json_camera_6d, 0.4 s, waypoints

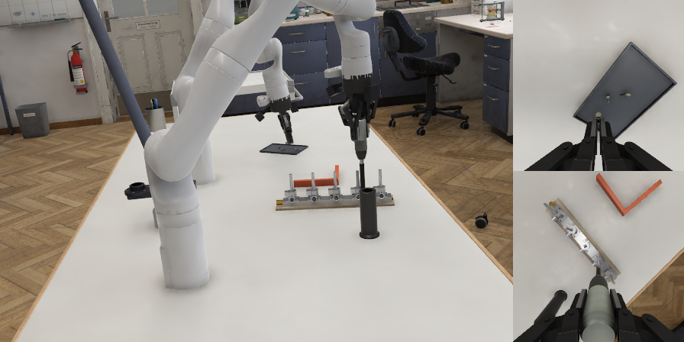R 265 -105 1562, 10 95 31, 73 -28 62, 32. L 114 -120 2133, 26 91 32, -10 -30 95, 3. Camera 623, -10 -94 -31
{"right": {"position": [0.265, -0.105, 1.562], "rotation": [-0.671, -0.162, 0.724, 0.734, -0.280, 0.618], "gripper": 0.032}, "left": {"position": [0.114, -0.120, 2.133], "rotation": [-0.961, 0.275, -0.011, -0.097, -0.303, 0.948], "gripper": 0.003}}

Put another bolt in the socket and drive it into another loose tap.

{"right": {"position": [0.265, -0.106, 1.562], "rotation": [-0.671, -0.163, 0.723, 0.734, -0.280, 0.618], "gripper": 0.022}, "left": {"position": [0.112, -0.131, 2.129], "rotation": [-0.962, 0.273, -0.011, -0.097, -0.302, 0.948], "gripper": 0.000}}
